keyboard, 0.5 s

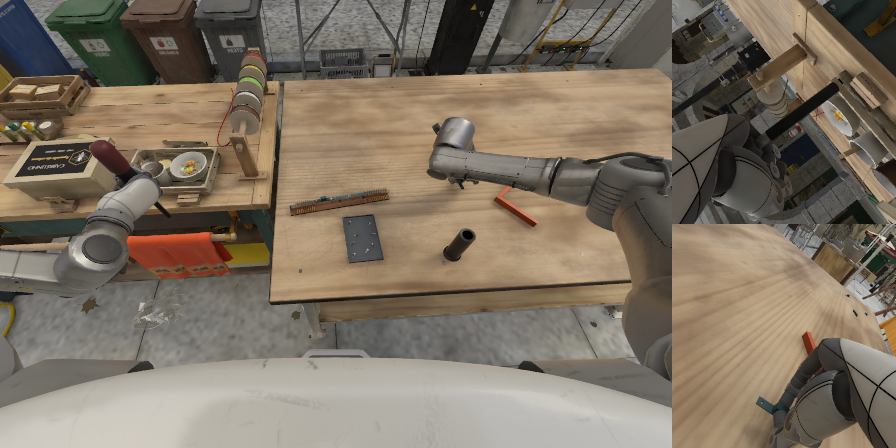R 389 650 558, 0 100 0, 98 0 18, 0, tips 18 41 122, 19 61 124, 7 48 69, -11 45 62. L -457 443 395, -71 9 69, -70 -11 -71, 0, tips 23 -67 113, 22 -45 68, 6 -43 69, -11 -40 64. Base. Head 0 58. Camera 681, 0 85 53, 100 0 0

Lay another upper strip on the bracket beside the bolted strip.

R> a44 r34 s7 q24 thumb 0 1 -1 L> middle -1 0 0
